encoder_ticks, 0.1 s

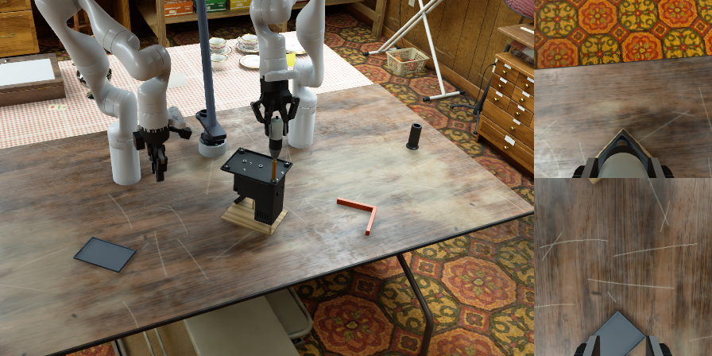R joints -47 27 -72 97 26 76 61, 441 -317 281, 0 1 -100, 100 0 0, 34. L joints 41 21 -4 71 13 74 139, 493 4 375, 31 -3 -95, -8 -100 0, 36. Camera 1738 -632 1211, -73 36 -58, 41 91 5
1509,2351,1234,3150,2342,2908,2740,34,2511,2285,2005,2857,2197,2892,3627,36

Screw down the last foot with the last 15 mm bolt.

1510,2351,1234,3149,2342,2908,2740,34,2511,2287,2005,2862,2198,2888,3625,0
